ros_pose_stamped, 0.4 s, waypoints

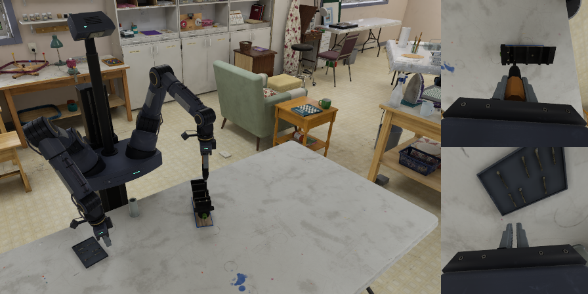R 476 -209 50, 6 15 -99, -97 23 -3, 8. L 533 249 303, 0 0 -100, -86 50 0, 28. Base. Camera 1550 -423 1081, -70 52 -50, 59 81 1
right_pose: {position: {x: 0.4762, y: -0.2087, z: 0.0499}, orientation: {x: -0.619, y: 0.781, z: 0.039, w: 0.072}}
right_gripper: {position: 0.0079}
left_pose: {position: {x: 0.5334, y: 0.2492, z: 0.3035}, orientation: {x: 0.499, y: -0.867, z: -0.001, w: 0.002}}
left_gripper: {position: 0.0279}
base: {forward: 0.0000, left: 0.0000, turn_left: 0.000}

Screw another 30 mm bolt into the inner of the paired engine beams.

right_pose: {position: {x: 0.4638, y: -0.2413, z: 0.0401}, orientation: {x: -0.762, y: 0.647, z: 0.001, w: -0.001}}
right_gripper: {position: 0.0089}
left_pose: {position: {x: 0.5333, y: 0.2490, z: 0.3044}, orientation: {x: 0.500, y: -0.866, z: 0.000, w: 0.001}}
left_gripper: {position: 0.0000}
